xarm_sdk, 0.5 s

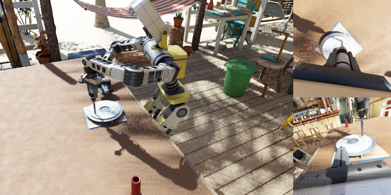R 379 -33 80, -14 98 -12, 99 15 0, 2. L 471 146 179, 0 0 -100, 62 -78 0, 33. Base. Camera 498 1232 873, -25 -79 -55, -96 28 4
right.set_servo_cartesian([379.1, -33.5, 80.4, 178.7, -83.0, 99.7])
right.set_gripper_position(12)
left.set_servo_cartesian([470.9, 145.5, 179.1, 179.9, -0.2, 38.3])
left.set_gripper_position(256)
base.move(0.0, 0.0, 0.0)

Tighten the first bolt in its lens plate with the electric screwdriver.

right.set_servo_cartesian([379.0, -33.7, 80.5, 178.9, -83.0, 99.5])
right.set_gripper_position(3)
left.set_servo_cartesian([470.8, 145.5, 177.0, 179.9, -0.1, 38.3])
left.set_gripper_position(179)
base.move(-0.1, 0.0, 0.0)
